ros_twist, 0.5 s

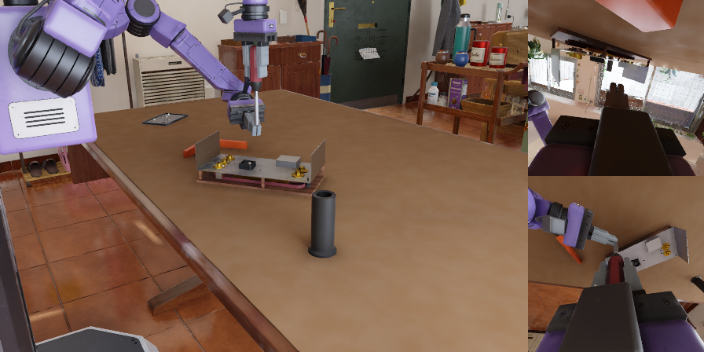R 536 -38 990, 0 0 -100, 41 -91 0, 28. L 538 -25 843, -20 -94 -27, 98 -21 0, 1. Base. Camera -7 -1072 1155, 45 82 -35, 88 -48 -2

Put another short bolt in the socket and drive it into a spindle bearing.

right_twist: {linear: {x: 0.000, y: -0.001, z: -0.002}, angular: {x: 0.00, y: 0.00, z: 0.69}}
right_gripper: {position: 0.000}
left_twist: {linear: {x: 0.000, y: 0.000, z: 0.000}, angular: {x: 0.00, y: 0.00, z: 0.00}}
left_gripper: {position: 0.000}
cmd_vel: {linear: {x: 0.000, y: 0.000}, angular: {z: 0.000}}
